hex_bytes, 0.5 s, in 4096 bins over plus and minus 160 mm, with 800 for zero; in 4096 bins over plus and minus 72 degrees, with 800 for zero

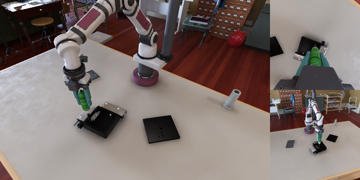R -196 461 418, 0 100 0, -98 0 20, 31. Camera 652, 1 68 73, 100 -1 0

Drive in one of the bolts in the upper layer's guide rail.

802803743800800800FFF
